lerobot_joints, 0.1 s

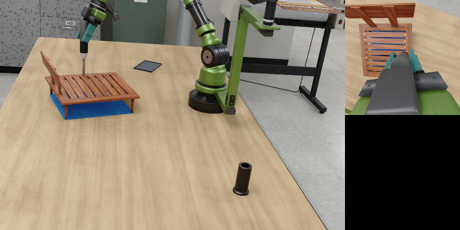R joints 57 39 68 82 -45 68 -42, 523 -67 238, 38 23 -90, 50 -87 0, 36. Camera 432 1802 748, -14 -90 -40, -99 11 10
{"j1.pos": 57.4, "j2.pos": 39.0, "j3.pos": 68.1, "j4.pos": 82.2, "j5.pos": -44.6, "j6.pos": 68.5, "j7.pos": -41.6, "grip.pos": 39}

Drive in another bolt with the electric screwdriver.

{"j1.pos": 57.0, "j2.pos": 38.0, "j3.pos": 66.8, "j4.pos": 82.9, "j5.pos": -42.9, "j6.pos": 67.3, "j7.pos": -42.0, "grip.pos": 28}
